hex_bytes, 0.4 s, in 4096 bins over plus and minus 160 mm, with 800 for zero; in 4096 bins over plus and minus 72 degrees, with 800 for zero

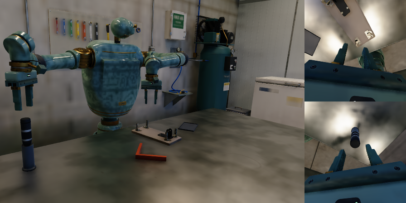R -450 200 787, -1 100 0, -5 0 -100, 55. L 2 266 1231, 0 100 0, -100 0 -3, 40. Base. Camera 447, 1 21 98, 100 -4 0

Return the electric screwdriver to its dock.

done
